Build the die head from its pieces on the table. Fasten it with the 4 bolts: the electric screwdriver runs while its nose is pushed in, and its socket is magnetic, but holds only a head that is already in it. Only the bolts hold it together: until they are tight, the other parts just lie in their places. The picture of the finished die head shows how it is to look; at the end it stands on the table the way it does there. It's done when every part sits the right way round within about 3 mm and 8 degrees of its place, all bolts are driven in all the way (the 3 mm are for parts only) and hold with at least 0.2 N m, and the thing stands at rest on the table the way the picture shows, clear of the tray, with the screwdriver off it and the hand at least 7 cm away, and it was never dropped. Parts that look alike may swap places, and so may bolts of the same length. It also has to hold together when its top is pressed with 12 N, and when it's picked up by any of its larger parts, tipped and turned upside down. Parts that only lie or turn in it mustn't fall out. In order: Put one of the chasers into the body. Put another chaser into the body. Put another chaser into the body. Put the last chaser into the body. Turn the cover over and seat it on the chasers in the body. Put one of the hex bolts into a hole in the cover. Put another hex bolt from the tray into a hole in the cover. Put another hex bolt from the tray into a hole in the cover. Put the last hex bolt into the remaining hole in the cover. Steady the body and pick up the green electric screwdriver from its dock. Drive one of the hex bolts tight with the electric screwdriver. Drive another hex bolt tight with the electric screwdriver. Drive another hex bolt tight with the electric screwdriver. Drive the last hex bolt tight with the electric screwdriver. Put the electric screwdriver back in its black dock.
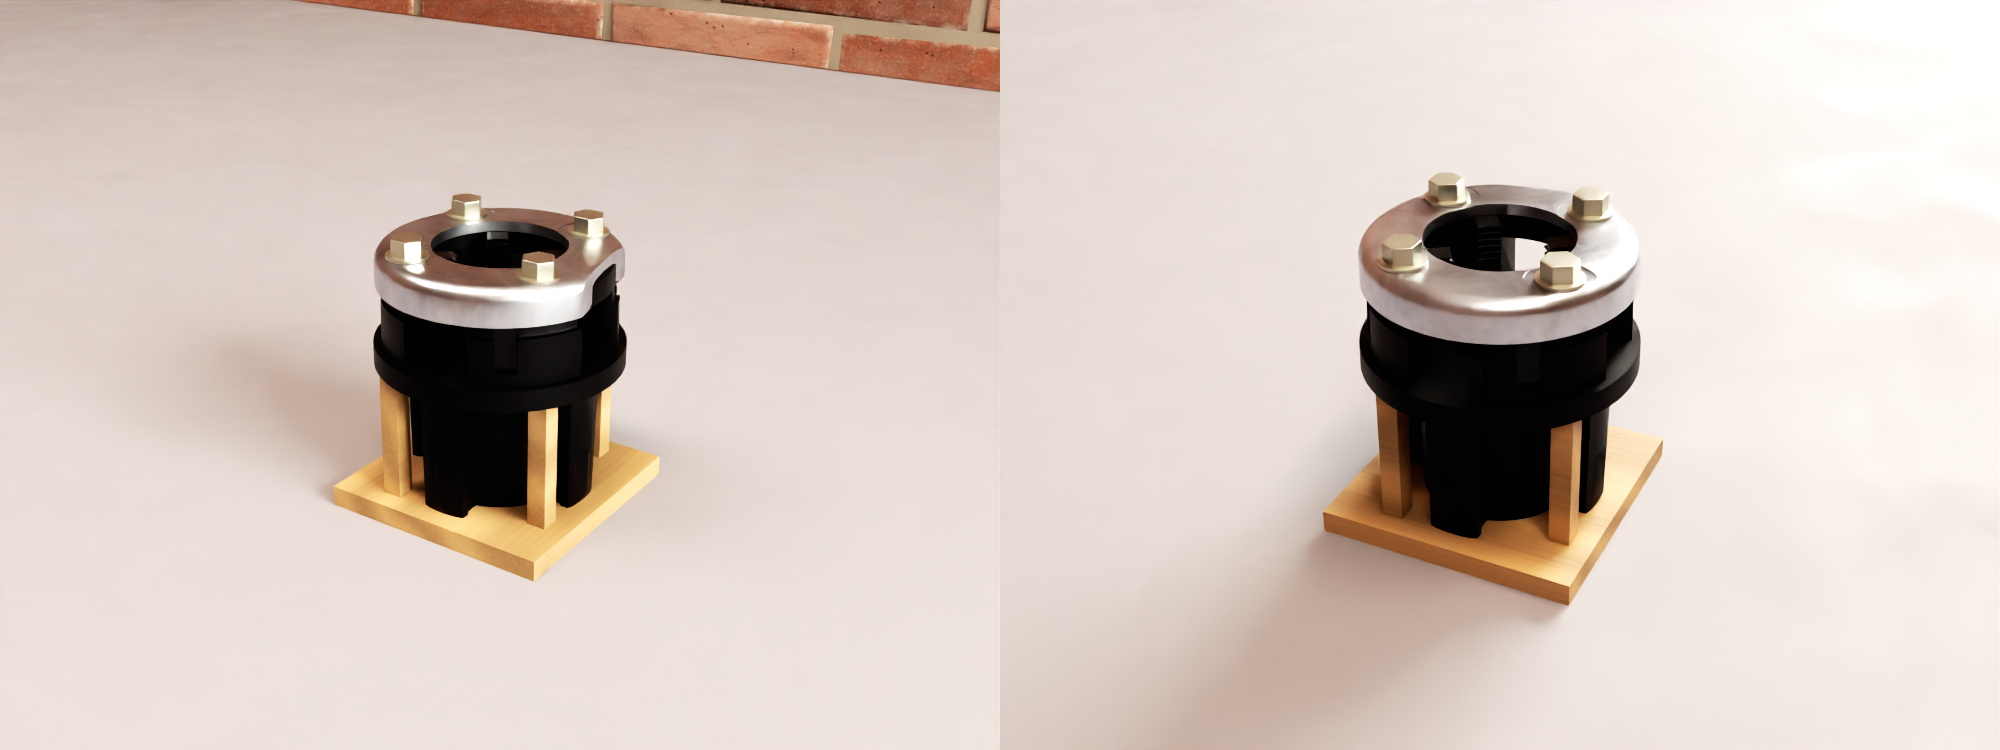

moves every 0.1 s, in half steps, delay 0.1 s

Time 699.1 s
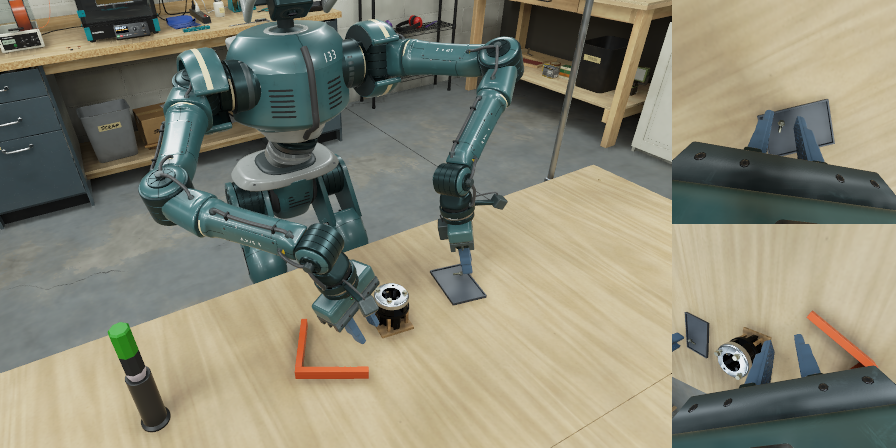C534 R508665407532594511437530429030e424608437 L565675463523597496482500402030e586582519

hold
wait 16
L500500500500500500484
L500502500
L500506500
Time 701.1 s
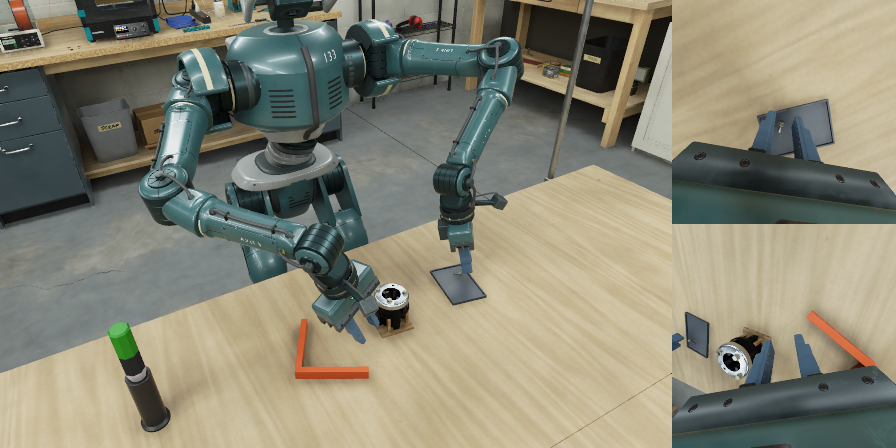C534 R508665407532594511437530429030e424608437 L565675463523597496482500402019e586582519

L501508502
L500510503498498501500
L500510503
L498512501
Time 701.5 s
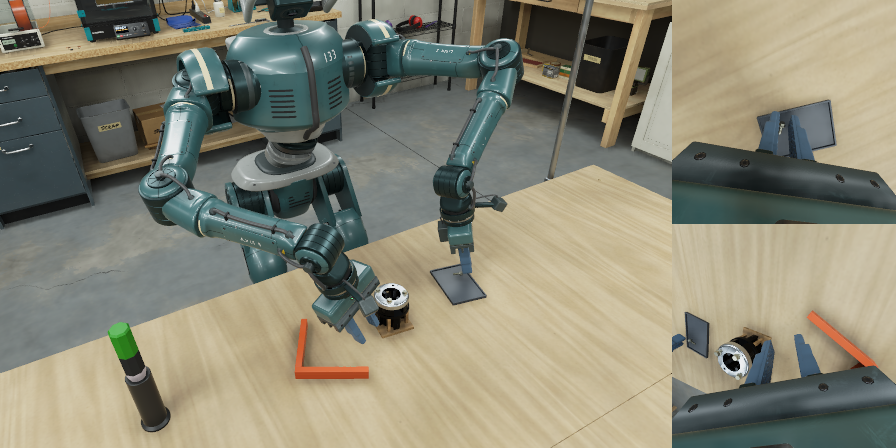C534 R508665407532594511437530429030e424608437 L565677463522597496483500402014e586583519

L500510500
L500510500
L500510500
L500510500
